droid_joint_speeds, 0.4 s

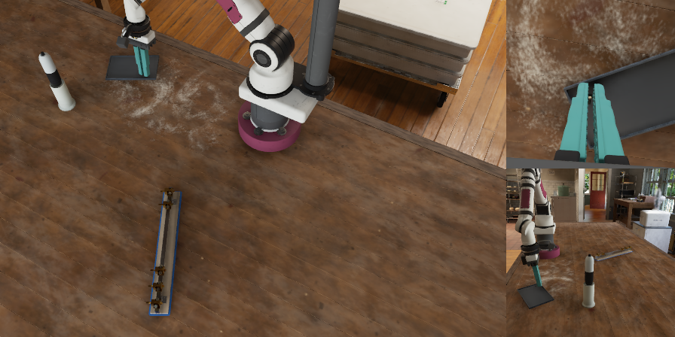R joints 93 44 102 3 41 61, 10 -407 785, 14 1 -99, 7 -100 0, 6. Camera 763 382 1848, -48 -27 -84, -49 87 -1

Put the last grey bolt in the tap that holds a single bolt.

[-0.12, -0.05, -0.08, -0.16, 0.65, -0.54, 0.92]
